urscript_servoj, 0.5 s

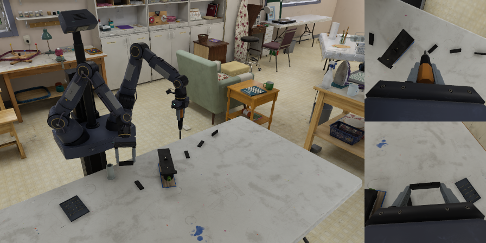R joints -67 55 -31 108 121 -37 106, 475 -3 206, 62 -32 -72, -27 -94 18, 74. L joints -16 13 -43 96 -10 65 -7, 401 400 303, 0 0 -100, -25 97 0, 28. Torso joints 548. Base. Camera 1545 -437 1081, -70 52 -50, 59 81 1
servoj([-1.1740, 0.9517, -0.5369, 1.8796, 2.1058, -0.6449, 1.8455]) # right
rq_move(85) # right
servoj([-0.2801, 0.2301, -0.7440, 1.6803, -0.1755, 1.1380, -0.1225]) # left
rq_move(190) # left
set_torso([0.548])
set_base([0.000, 0.000, 0.0000])

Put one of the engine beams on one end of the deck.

servoj([-1.2125, 1.0791, -0.5328, 1.7840, 2.1750, -0.6314, 2.1028]) # right
rq_move(115) # right
servoj([-0.2818, 0.2289, -0.7439, 1.6793, -0.1769, 1.1402, -0.1208]) # left
rq_move(255) # left
set_base([0.000, 0.000, -0.0001])
